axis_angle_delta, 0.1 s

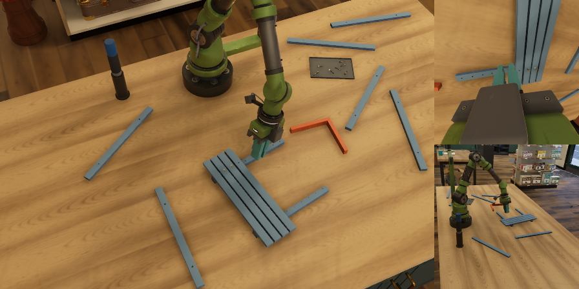R 381 4 67, 15 -24 -96, 33 -90 28, 11. Camera 1026 -385 1171, -53 22 -82, 38 92 -1

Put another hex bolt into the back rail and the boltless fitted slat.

position: -2.3 4.3 0.4; rotation: 0.28 -0.21 0.94 11.7
